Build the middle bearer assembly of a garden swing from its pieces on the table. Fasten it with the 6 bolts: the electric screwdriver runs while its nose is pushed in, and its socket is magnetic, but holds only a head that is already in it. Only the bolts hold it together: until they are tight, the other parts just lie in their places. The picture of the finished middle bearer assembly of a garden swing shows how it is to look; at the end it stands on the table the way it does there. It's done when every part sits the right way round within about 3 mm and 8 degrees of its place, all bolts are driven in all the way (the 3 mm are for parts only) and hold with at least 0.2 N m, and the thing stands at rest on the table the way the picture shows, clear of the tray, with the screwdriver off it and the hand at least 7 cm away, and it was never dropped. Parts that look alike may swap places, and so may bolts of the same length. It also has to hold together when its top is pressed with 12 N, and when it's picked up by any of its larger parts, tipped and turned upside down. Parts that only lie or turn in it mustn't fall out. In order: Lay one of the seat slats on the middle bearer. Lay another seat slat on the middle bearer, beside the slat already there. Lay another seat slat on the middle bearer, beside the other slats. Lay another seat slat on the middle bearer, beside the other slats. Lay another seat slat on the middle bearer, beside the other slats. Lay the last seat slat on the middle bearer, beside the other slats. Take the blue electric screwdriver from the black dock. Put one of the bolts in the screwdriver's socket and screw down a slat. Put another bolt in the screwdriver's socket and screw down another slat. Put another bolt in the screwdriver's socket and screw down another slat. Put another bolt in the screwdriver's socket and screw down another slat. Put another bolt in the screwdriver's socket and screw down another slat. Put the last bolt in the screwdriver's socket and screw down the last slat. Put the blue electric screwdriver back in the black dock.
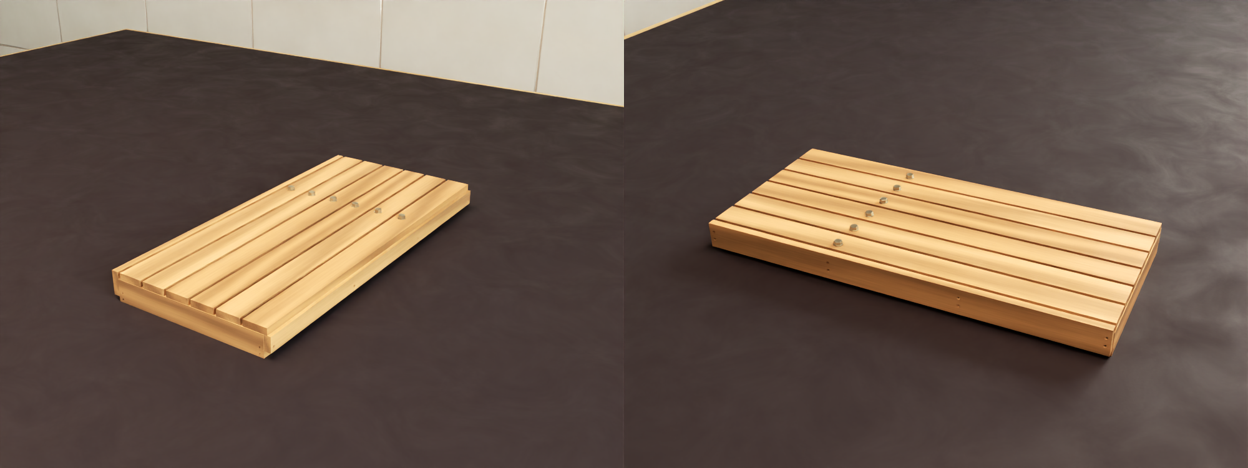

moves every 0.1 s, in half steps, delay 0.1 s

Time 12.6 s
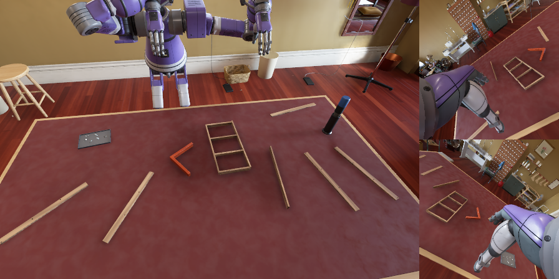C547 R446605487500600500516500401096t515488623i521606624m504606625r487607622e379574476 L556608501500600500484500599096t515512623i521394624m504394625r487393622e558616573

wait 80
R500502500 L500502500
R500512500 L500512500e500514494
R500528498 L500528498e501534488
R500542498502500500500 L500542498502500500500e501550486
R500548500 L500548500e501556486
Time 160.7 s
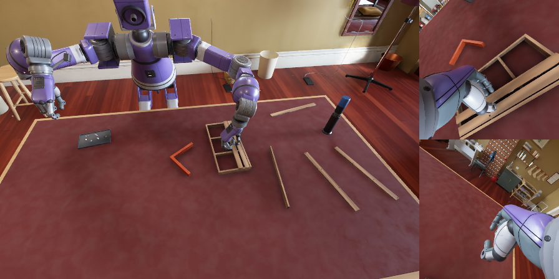C547 R366628399500600500515500401016t517525606i517568608m507543574r490540566e308616461 L529689419536593503591465519026t514473625i524432626m506433626r490460566e537630492

L504500500
L506500502
L506500502
L504502502
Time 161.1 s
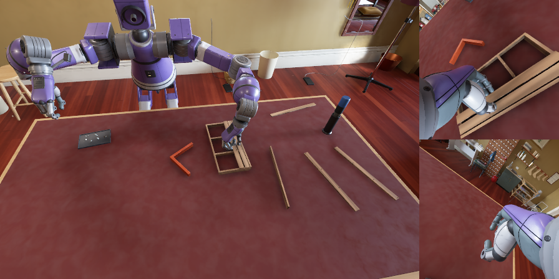C547 R366628399500600500515500401016t517525606i517568608m507543574r490540566e308616461 L531689419536593502591464519026t514473625i524432626m506433626r490460566e536630491

hold
hold
L496500498
L494500498e502492500
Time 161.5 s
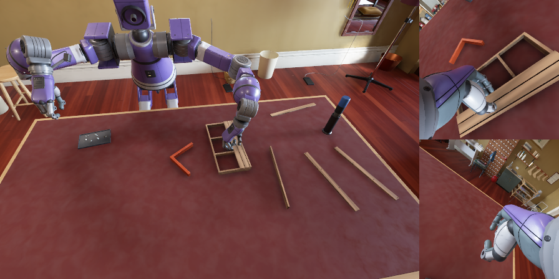C547 R366628399500600500515500401016t517525606i517568608m507543574r490540566e308616461 L531689419536593503591464520026t514473625i524432626m506433626r490460566e537630492

hold
hold
hold
hold
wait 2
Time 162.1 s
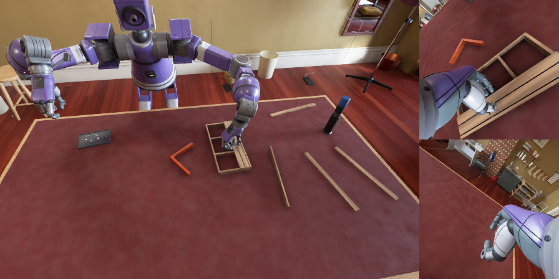C547 R366628399500600500515500401016t517525606i517568608m507543574r490540566e308617461 L530689419536593502591464520026t514473625i524432626m506433626r490460566e537629491

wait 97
L500488500
L500474500
L496456500498498500500
L494444500496494500500
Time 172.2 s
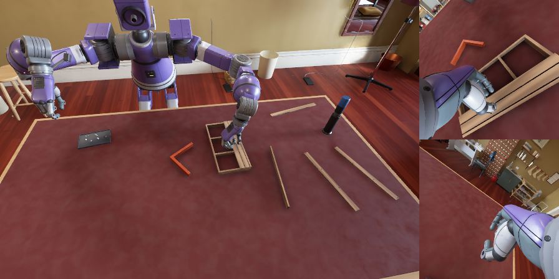C547 R366628399500600500515500401016t517525606i517568608m507543574r490540566e308617461 L530686419536593502591464520026t514473625i524432626m506433626r490460566e537628491

L490452501494484504500
L484472501490472507500
L482482501488466507500
L482486503489464509500
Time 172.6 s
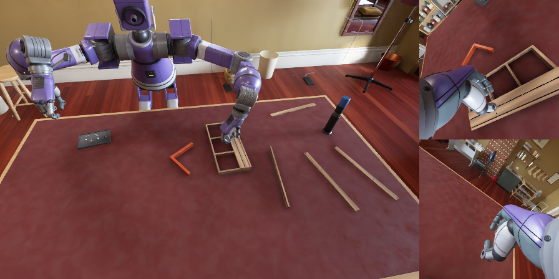C547 R366628399500600500515500401016t517525606i517568608m507543574r490540566e308617461 L528677419533594502589468532026t514473625i524432626m506433626r490460566e539626495

L482488503489464509500
L480488501489464509500t501500500
L478488502491466509500
L478488500491466509500
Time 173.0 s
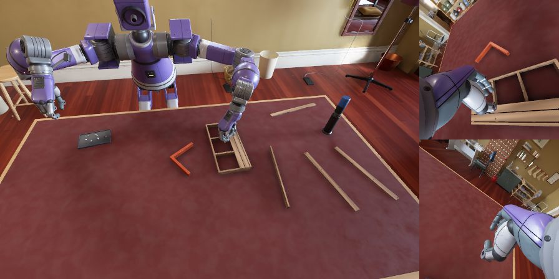C547 R366628399500600500515500401016t517525606i517568608m507543574r490540566e308617461 L523674419527596502578477558026t515473625i524432626m506433626r490460566e541625502

L480486497491464509500
L480488499493464509500
L480490501493464509500
L480490499493464509500
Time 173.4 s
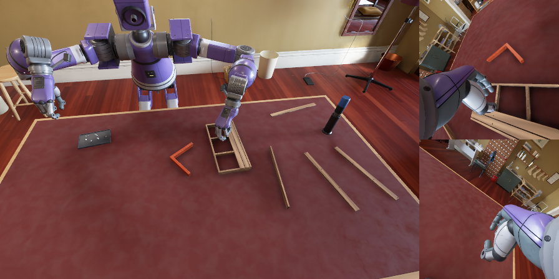C547 R366628399500600500515500401016t517525606i517568608m507543574r490540566e308617461 L518671419520598502561486578026t515473625i524432626m506433626r490460566e543624507

L480488499495464508500e503488512
L480488499495464508500
L480488501495464508500
L480488505497464508500
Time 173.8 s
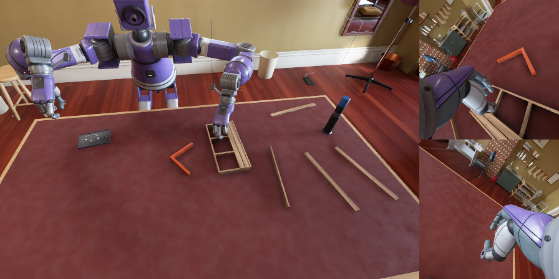C547 R366628399500600500515500401016t517525606i517568608m507543574r490540566e308616461 L514668419513599502537493593026t515473625i524432626m506433626r490460566e543622510

L480486503497464508500
L480486501497464508500
L480488499497464508500
L480490499499464508500
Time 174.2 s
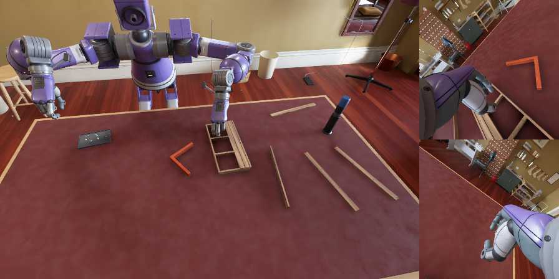C547 R366628399500600500515500401016t517525606i517568608m507543574r490540566e308616461 L509665420506600502511498599026t515473625i524432626m506433626r490460566e543622510

L482490501498468506500
L484490501498472504500
L490494501500484504500
hold
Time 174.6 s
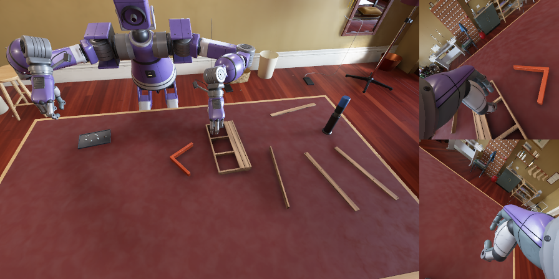C547 R366628399500600500515500401016t517525606i517568608m507543574r490540566e308616461 L505663420501600501486499599026t515473625i524432626m506433626r490460566e543622507

L500500500500500500500
hold
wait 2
B500503502
B501507506
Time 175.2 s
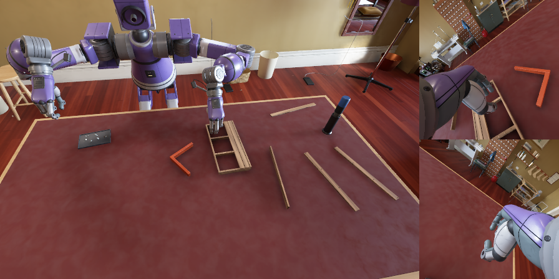C547 R366628399500600500515500401016t517525606i517568608m507543574r490540566e308616461 L504663420500600501484499599026t515473625i524432626m506433626r490460566e542623507

B502512510
B502517514
B502521517
L502500500 B503524520
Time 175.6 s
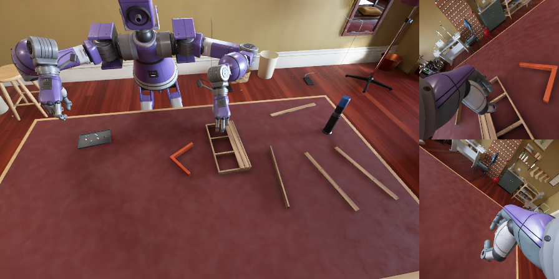C547 R375628398501600500518500402016t517525606i517568608m507543574r490540566e315616458 L512663423500600501481499598026t515473625i524432626m506433626r490460566e548623510

B504527523
B504530525
B504533527
B504535529
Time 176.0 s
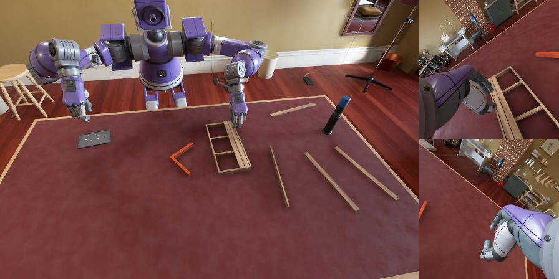C547 R396628396500600500525500403016t517525606i517568608m507543574r490540566e332616452 L532663430500600501475499597026t515473625i524432626m506433626r490460566e561623520

B504536530
B504537530
B504536530
B504537531
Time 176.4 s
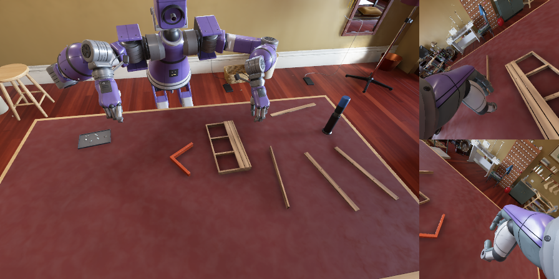C547 R425628396500600500533500406016t517525606i517568608m507543574r490540566e356616446 L557663442500600501466499594026t515473625i524432626m506433626r490460566e578623534

B503535529
B503535529
B504532527
B504529524
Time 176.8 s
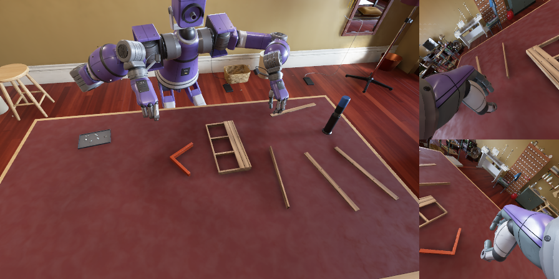C547 R454628398500600500542500409016t517525606i517568608m507543574r490540566e381616442 L581663457500600501457499590026t515473625i524432626m506433626r490460566e594623551

B503527522
B503524520
B503520517
B502516513
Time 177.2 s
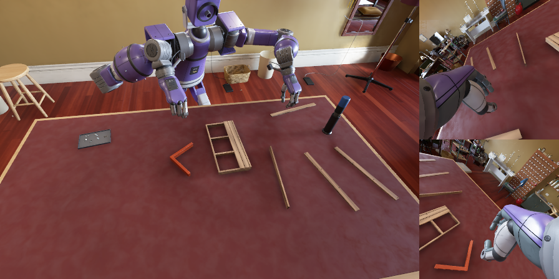C547 R476628402500600500548500412016t517525606i517568608m507543574r490540566e400616440 L598663469500600501451499587026t515473625i524432626m506433626r490460566e604623564

B501511509
B501507506
hold
B502503504
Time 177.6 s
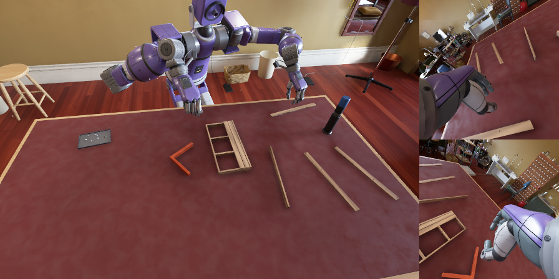C547 R485628404500600500551500414016t517525606i517568608m507543574r490540566e408616440 L606663475500600501448499586026t515473625i524432626m506433626r490460566e609623570

B505507508
B509513514
B513519519
B516523524
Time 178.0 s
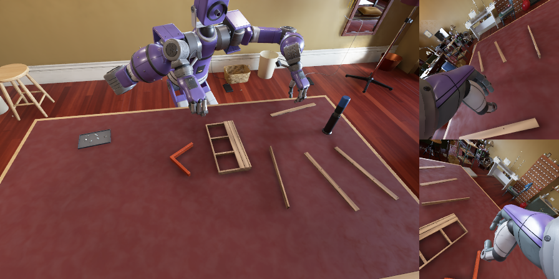C547 R492628404501600500553500415016t517525606i517568608m507543574r490540566e415616438 L611663478500600501446499584026t515473625i524432626m506433626r490460566e612623573

B519527529
B521530533
B522533535
B523535536
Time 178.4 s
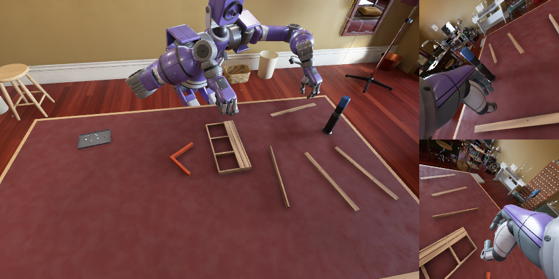C547 R519628405500600500560500420016t517525606i517568608m507543574r490540566e439616432 L631663489500600501439499579026t515473625i524432626m506433626r490460566e624623583

B525536538
B525536539
B525537540
B524535538
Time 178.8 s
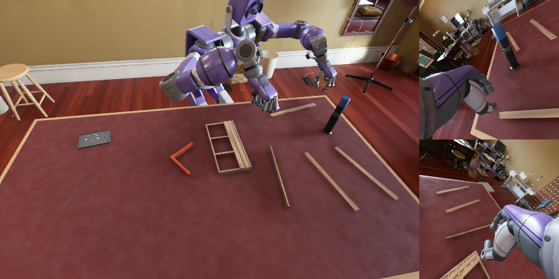C547 R555628410500600500569500428016t517525606i517568608m507543574r490540566e472616427 L656663506500600501430499572026t515473625i524432626m506433626r490460566e638623599

B523533536
B520530532
B518527529
B516523524
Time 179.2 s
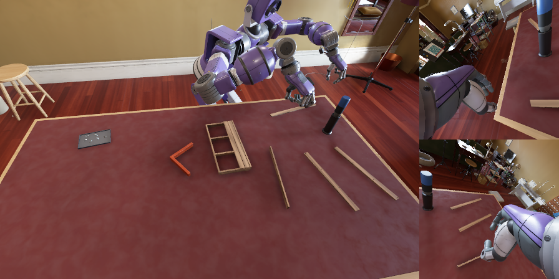C547 R588628418500600500577500436016t517525606i517568608m507543574r490540566e504616426 L678663526499600501423499563026t515473625i524432626m506433626r490460566e649623616

B513518520
B509513514
B506508509
hold
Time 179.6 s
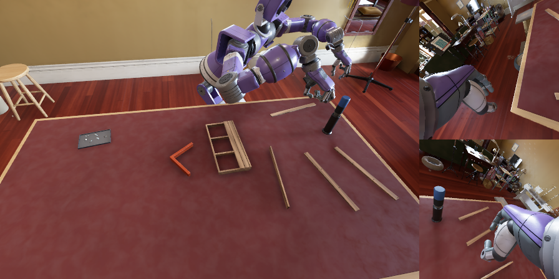C547 R607628425500600500581500441016t517525606i517568608m507543574r490540566e522616428 L689663538499600501419499558026t515473625i524432626m506433626r490460566e655623626

hold
hold
hold
hold
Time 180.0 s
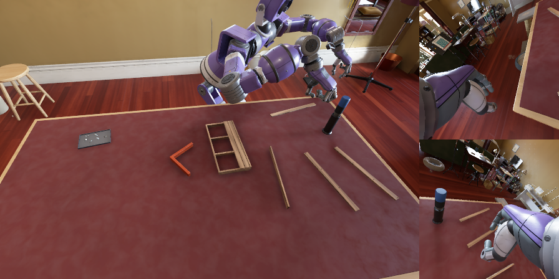C547 R608628425500600500581500441016t517525606i517568608m507543574r490540566e523616428 L690663539499600501419499558026t515473625i524432626m506433626r490460566e655623627

hold
hold
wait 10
R502504498500498500500t500498500i500502500
R503516492500492500500
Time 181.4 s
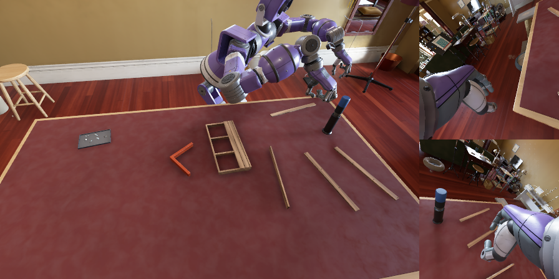C547 R608628426500600500581500441016t517525606i517568608m507543574r490540566e523616428 L690663539499600501419499558026t515473625i524432626m506433626r490460566e655623627

R507530485500486500500
R512550475500478500500
R518566469500470500500
R520574466500464500500
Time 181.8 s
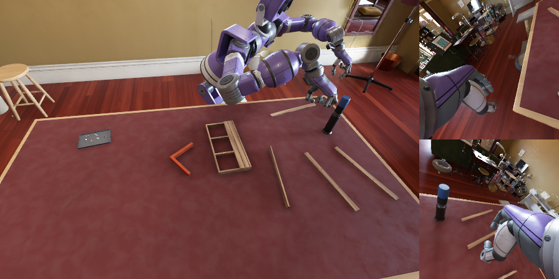C547 R610635422500600500587500450019t517523606i517570608m507543574r490540566e521619428 L690663539499600501419499558026t515473625i524432626m506433626r490460566e655623627

R518572467500464500500
R520574466500464498500
R520572466498464498500
R519572464498464500500
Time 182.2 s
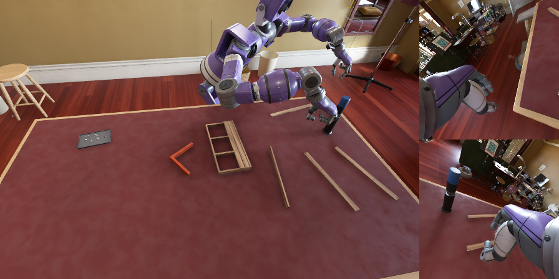C547 R614651415500600501597500476019t517523606i517570608m507543574r490540566e520624429 L690663539499600501419499558026t515473625i524432626m506433626r490460566e655623627

R517572465500464500500
R517574463500464500500e532524500
R517574465498464500500
R520572466498464498500
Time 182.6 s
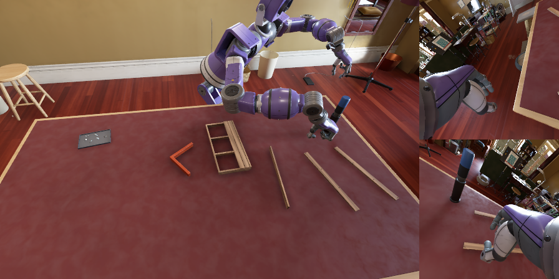C547 R618667407499600500600501504019t517523606i517570608m507543574r490540566e526630429 L690663539499600501419499558026t515473625i524432626m506433626r490460566e655623627

R520570468498464500500
R520574468498466500500
R516570471500474500500
R509558481498484500500
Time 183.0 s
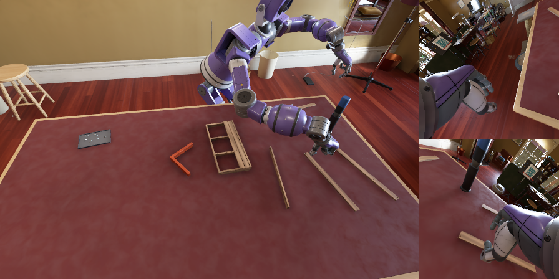C547 R622684400500600500595500530019t517523606i517570608m507543574r490540566e539637430 L690663539499600501419499558026t515473625i524432626m506433626r490460566e655623627

R505546490498490500500
R504536494
R504530496
R502526498
